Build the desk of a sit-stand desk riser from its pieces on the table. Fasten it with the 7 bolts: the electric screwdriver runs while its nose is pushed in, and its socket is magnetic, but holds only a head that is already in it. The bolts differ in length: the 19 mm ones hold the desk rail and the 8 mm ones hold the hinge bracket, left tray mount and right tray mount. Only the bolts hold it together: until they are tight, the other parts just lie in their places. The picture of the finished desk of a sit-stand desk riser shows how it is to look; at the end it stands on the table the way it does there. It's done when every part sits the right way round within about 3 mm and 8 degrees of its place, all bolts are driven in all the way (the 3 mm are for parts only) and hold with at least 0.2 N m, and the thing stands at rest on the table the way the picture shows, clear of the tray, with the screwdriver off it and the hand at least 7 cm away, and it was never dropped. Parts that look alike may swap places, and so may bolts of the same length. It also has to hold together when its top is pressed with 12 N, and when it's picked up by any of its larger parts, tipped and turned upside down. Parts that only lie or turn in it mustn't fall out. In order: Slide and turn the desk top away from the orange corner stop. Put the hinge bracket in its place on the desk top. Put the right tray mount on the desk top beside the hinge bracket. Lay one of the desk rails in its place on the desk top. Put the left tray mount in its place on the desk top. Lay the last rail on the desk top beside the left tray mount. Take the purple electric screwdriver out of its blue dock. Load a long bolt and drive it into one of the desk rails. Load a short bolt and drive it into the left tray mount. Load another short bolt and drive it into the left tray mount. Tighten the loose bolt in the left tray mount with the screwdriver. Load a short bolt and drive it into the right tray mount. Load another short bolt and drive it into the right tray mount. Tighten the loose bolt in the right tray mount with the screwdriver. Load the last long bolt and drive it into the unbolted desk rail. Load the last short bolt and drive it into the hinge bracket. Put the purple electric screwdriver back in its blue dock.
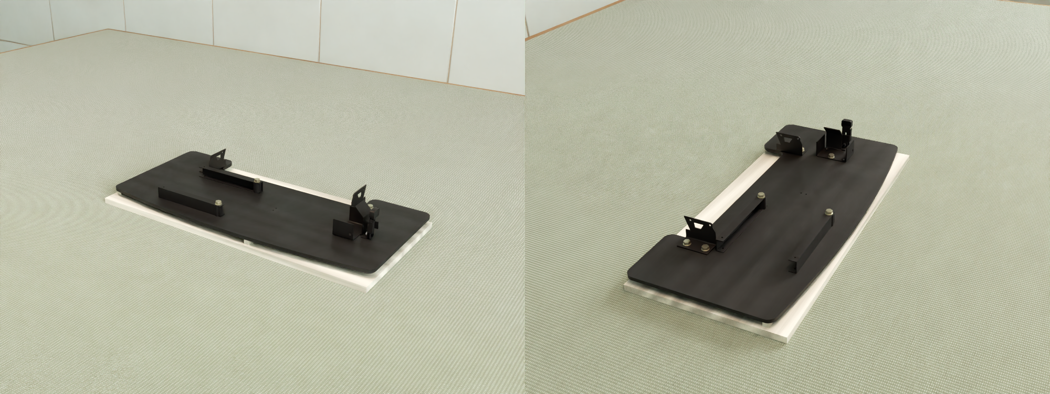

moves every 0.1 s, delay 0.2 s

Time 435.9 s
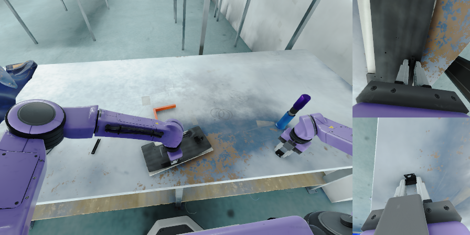C552 R624664336500600500439500579029e634571262 L498661324501600499538498407013e427566303

R472463501499498507500
R456470500499497510500 L499496500
R444479500499497514500 L499488500
R435485499498496516500 L499476500
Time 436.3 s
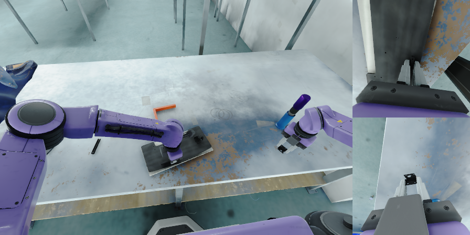C552 R621653337498600500439498579029e634567260 L498661324501600499538498407013e427566303

R431488499498496517500 L499465500
R429489499498496517500 L500458499501495497497
R428489499499496517500 L503456499503486492500e478475491
R428489498499496517500 L507460497505476485500
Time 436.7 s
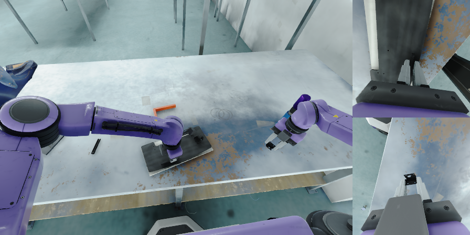C552 R602647337483598498437490577029e634568260 L498656324501600499538498407013e426562303

R428489498499496517500 L509468496506469481500
R430490499499496517500 L511475496507466478500
R430490501499496517500e494519520 L511479496507464477500e472488486
R431490502499496517500 L511481497508464476500
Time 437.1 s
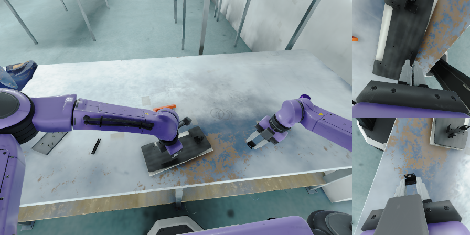C552 R580644336465594496436480574029e633572265 L500644323513599505555497417009e419555300

R431489501499496517500 L511481497508463476500
R431488500499496517500 L510480498508463475500e481497490
R431488499499496517500 L509480497507463475500
R431488500499496517500 L509480497507463475500e484515496
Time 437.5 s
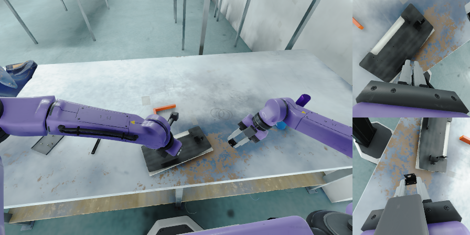C552 R559641337450586492437470572029e631577271 L503637323531592523581486443009e411551295

R431489500499496517500 L508480498507463475500
R432489500499496517500 L507480499508463475500e494527504
R435490500499496516500e479529524 L506479499508463476500
R443491500499497514500 L506482501508465477500
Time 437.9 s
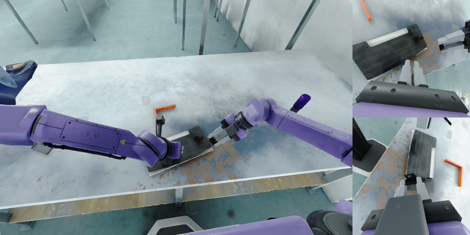C552 R538637337436576489440460569029e627584280 L506630322540580544591467476009e406553294

R455493500499498511500 L508488506507469480500
R469494500500499508500 L510496511506476484500
R483497500 L510504515504485490500
L509508514
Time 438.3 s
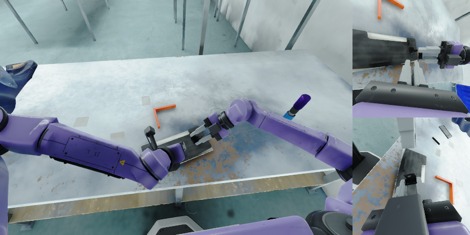C552 R519635336425565485445452568029e621593287 L508625322538566565584446506009e408561296

R497500500500500501500 L506507510
hold
hold
hold
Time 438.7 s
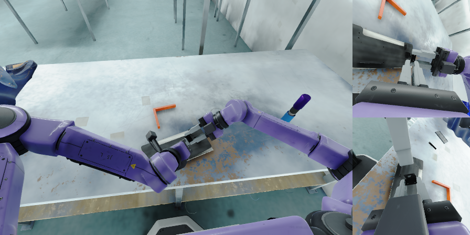C552 R515634336423561485446449567029e619594288 L510626327534561572578439515009e412566299

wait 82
L500501501
L500502503
L500503505
L499504506
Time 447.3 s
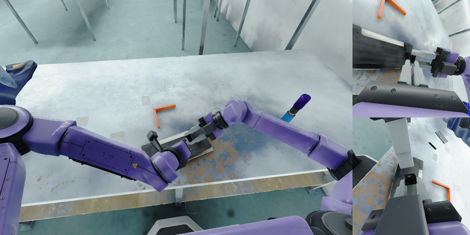C552 R515634336423561485446449567029e619595288 L511627327534561572578439514009e413566299

L500504506
L501504506
L502504506e500506500
Re500501499 L503505506
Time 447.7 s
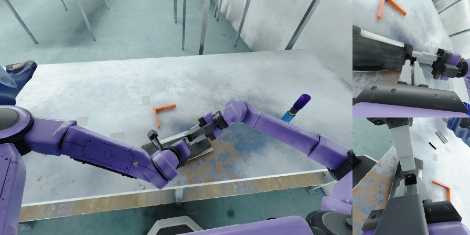C552 R515634336423561485446449567029e619595288 L511628329534561572578439515009e413567299

L503505505
L503504505
L502505505
L502505506
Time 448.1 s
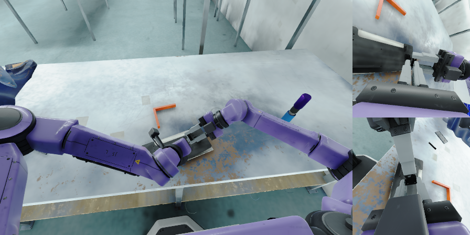C552 R515633336423561485446449567029e619595288 L512629331534561572578439514009e414567299

L502504505e501506500
Re500500500 L502503504
hold
R500498500
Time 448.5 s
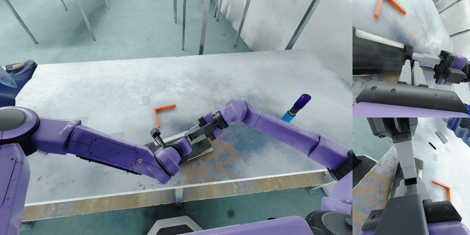C552 R515633336423561485446449567029e619594288 L512630333534561572578439515009e415567300

hold
hold
hold
hold
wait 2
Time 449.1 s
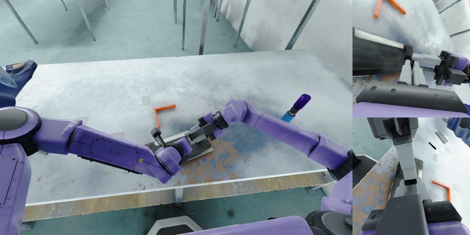C552 R515634336423561485446449567029e619595288 L513631333534561572578439514009e415568300

hold
hold
L500500500500500500490
hold
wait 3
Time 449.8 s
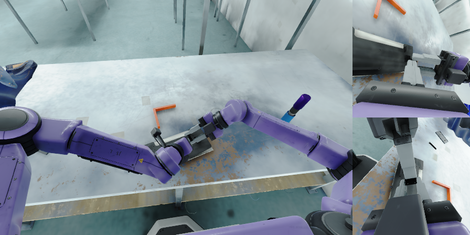C552 R515634336423562484446450567029e619595288 L513631333534561572578439514000e415568300

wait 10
R500500500500500501515
R500500500500500501510
hold
R500500500500500500500
hold
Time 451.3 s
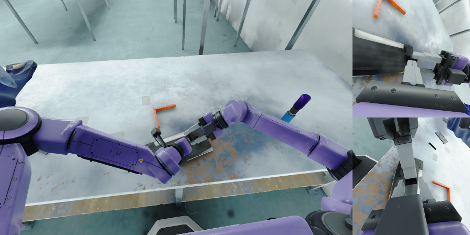C552 R515634336422561484446449567039e619595288 L513631333534561572578439514000e415568300

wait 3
R501499500
R505495501
R512490503
R520483504
R525478505
R526479504
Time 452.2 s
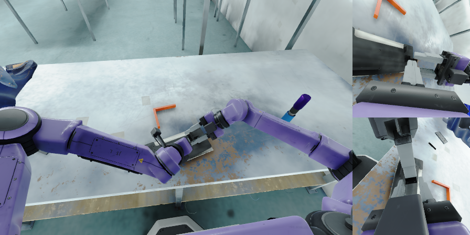C552 R516633337422561484446449568039e619594288 L513631333534561572578439515000e415568300

R522483504
R514489502
hold
hold
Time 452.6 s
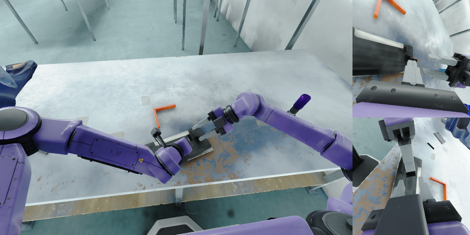C552 R524627338422561485446449567039e623590285 L513631333534561572578439514000e415568300

R501499500
hold
hold
hold
hold
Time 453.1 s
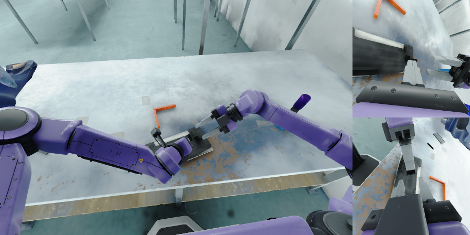C552 R526625338422561484446449567039e624588284 L513631333534561572578439514000e415568300

hold
hold
hold
hold
hold
hold
R500500500
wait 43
L499500500500498499500
L496500501499493496500e499509500
L492501502497485493500
L487503504495476489500
L483504506493468486500e505524501
L482505506492463484500
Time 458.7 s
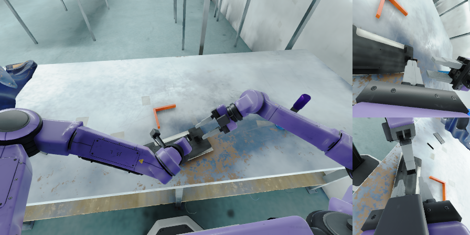C552 R526625339422561484446449567039e623588284 L512632333532560573575437520000e415570300

L480505506491461483500
L479505506491460483500e509523500
L479505505491460483500
L479506504491459483500
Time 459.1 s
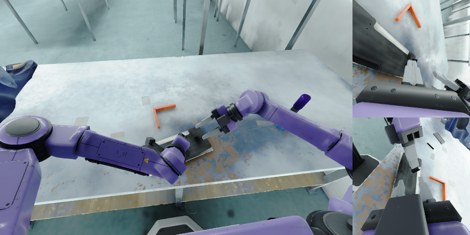C552 R526625339422561484446449567039e623588284 L506633335514563576552429549000e417577300

L480506504491459483500e509516500
L480506503491459482500
L481506503491459482500e505511500
L481506502491459482500
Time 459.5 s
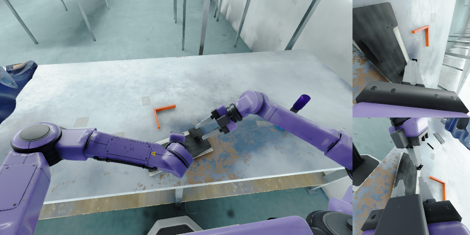C552 R526626339422561484446449567039e623589284 L500635337497569573517429568000e419584300

L482506502491460483500e503504500
L483506502491460483500
L483506502491460483500e499499500
L483507502491459483500
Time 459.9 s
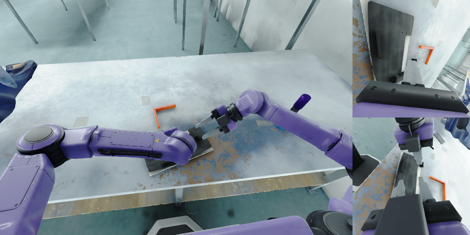C552 R526625339422561484446449567039e624588284 L493637338480579558467439572000e420585300

L483506502491459483500e493498498
L484506502491459482500
L485506501491460482500e489500496
L486506501491460482500
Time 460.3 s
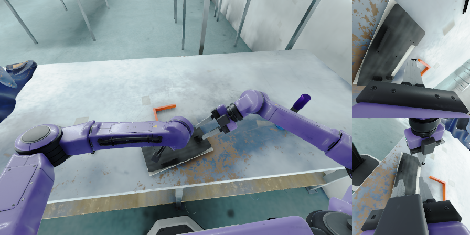C552 R526625339422561484446449567039e623588284 L488638338474587542433452557000e420585300

L486506501491460482500e485502495
L487505503491459482500
L487505503491460483500e482505492
L488505503491461483500
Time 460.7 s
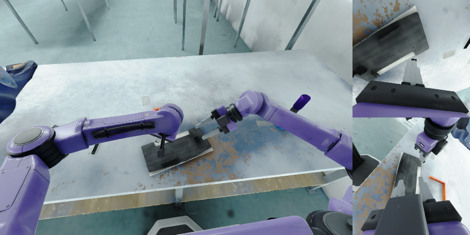C552 R526626339422561484446449567039e623589284 L484641339477595522407472525000e416585299

L489509502492465484500
L492517502493471487500e486513490
L495524502495479491500
L498528501497488495500
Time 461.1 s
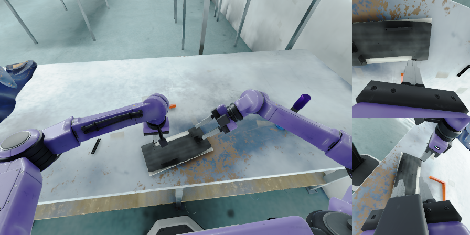C552 R526625339422561484446449567039e624588284 L479643339492600504402493480000e410586296

L499525500
L500517499
hold
hold
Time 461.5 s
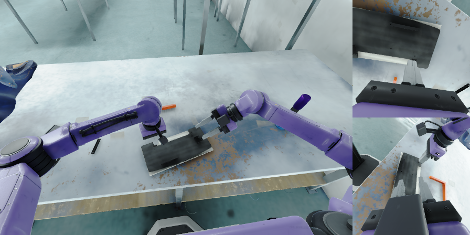C552 R526625339422561484446449567039e624588284 L478650339499600499407499463000e409590294

hold
hold
hold
hold
hold
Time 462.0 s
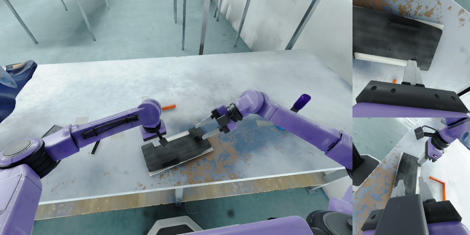C552 R526625339422561484446449567039e624588284 L478653339499600499407499462000e409591294

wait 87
L499502500
L499504500
L498506500e500506498
L499507500
L499508500
L499508500
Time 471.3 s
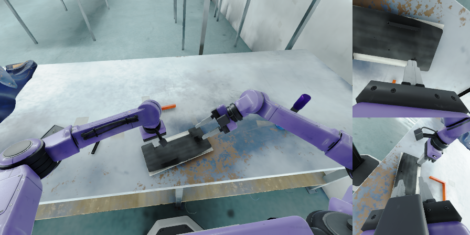C552 R526625339422561484446449567039e623588284 L478654339499600499407499463000e409592294

L499509500
L499509500
L499508500
L499508500
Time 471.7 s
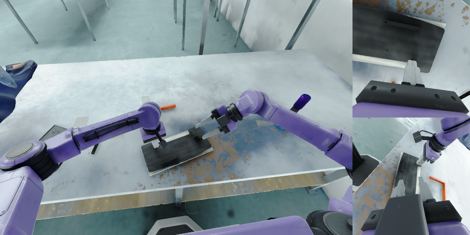C552 R526625339422561484446449567039e623588284 L478656339499600499407499463000e409593293

L500507500
L500508500
L500500500
hold
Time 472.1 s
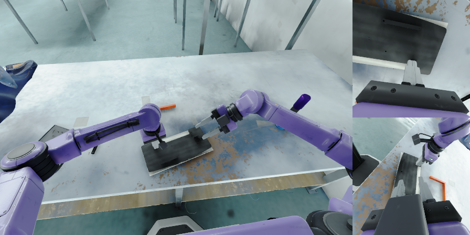C552 R526625339422561484446449567039e624588284 L478658339500600499407499462000e409594293

hold
hold
hold
hold
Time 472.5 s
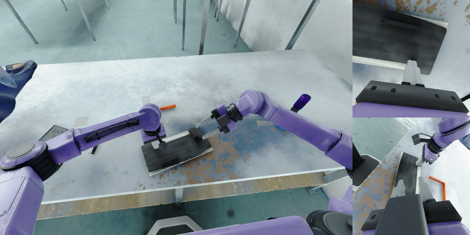C552 R526625339422561484446449567039e624588284 L478658339499600499407499462000e409594293

hold
hold
hold
hold
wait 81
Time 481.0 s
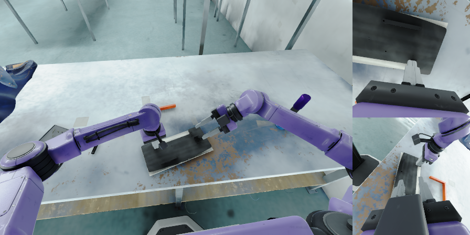C552 R526625339422561484446449567039e623588284 L478658339499600499407499462000e409594293

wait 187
L500501499
L500502499
L500503499
hold
L500503499499500500500
hold
L500500500
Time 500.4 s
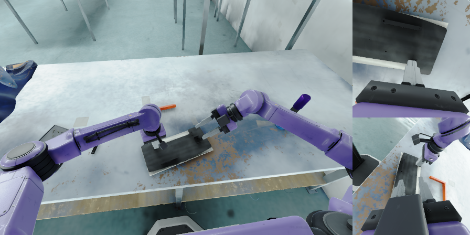C552 R526625339422561484446449567039e623588284 L478658340499600499407499462000e409594293

hold
hold
hold
hold
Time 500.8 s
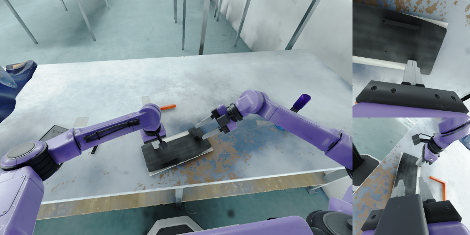C552 R526625339422561484446449567039e623588284 L478658339499600499407499462000e409594293

hold
hold
hold
hold
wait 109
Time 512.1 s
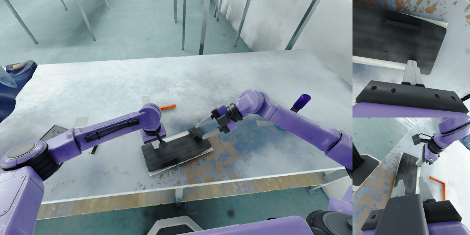C552 R526625339422561484446449567039e623588284 L478658339499600498407499462000e409594293

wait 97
L499500499500500500514
L499500499500500500508
hold
L500500500
hold
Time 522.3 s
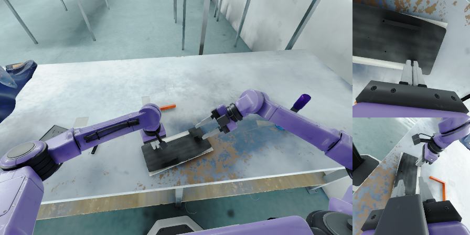C552 R526625339422561484446449567039e623588284 L478658339499600498407499462006e409594293

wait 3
L500497500
L500490499
L499480499
L499470499e495485502
L494464501
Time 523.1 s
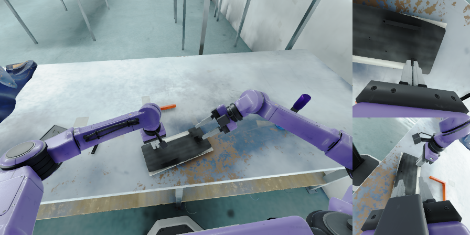C552 R526625339422561484446449567039e624588284 L478657339499600498407499462006e409593293

L482465503500503500500
L467471506500506500515e477487490
L452485508500509500500
L443497509500511500500e468502478
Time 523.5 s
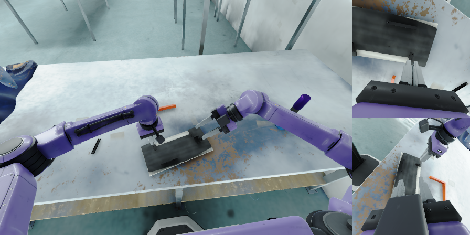C552 R526626339422561484446449567039e623589284 L475647340499600499407499464006e406588294

L437505509499512500500
L435507508499513500500
L435507508500513500500e470503473
L435508507500512500500
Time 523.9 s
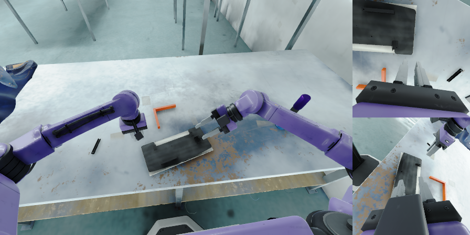C552 R526625339422561484446449567039e624588284 L460645342500600499404499473021e397587288

L435509509500512500500e478505475
L436509510500512500500
L436509510500512500500
L436508509500513501500e486502481
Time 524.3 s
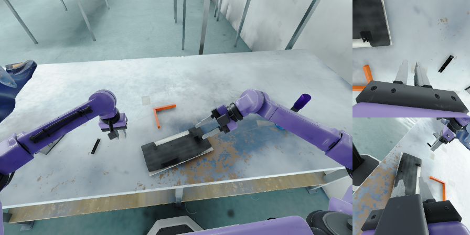C552 R526625339422561484446449567039e624588284 L438647345500600498401500488021e388587280

L436507509500512501500
L441510508500512501500
L451517507501509500500
L465523506501507500500
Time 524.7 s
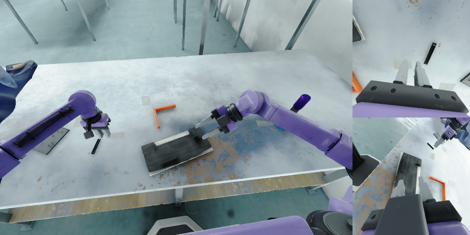C552 R526625339422561484446449567039e624588284 L418650348500600498400500501021e383588273

L478525504e501511497
L489523502
L496515501
hold
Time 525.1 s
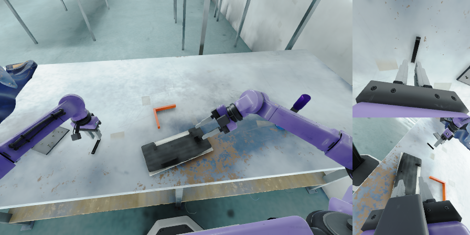C552 R526625339422561484446449567039e624588284 L407657350500600499400500509021e382590271

hold
hold
hold
hold
hold
